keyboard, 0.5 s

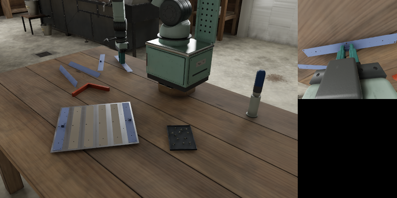R -166 582 1541, 0 100 0, 38 0 -93, 17. Camera 609, 0 48 88, 100 0 0

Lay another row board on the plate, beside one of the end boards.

> a8 r36 s58 e17 x17
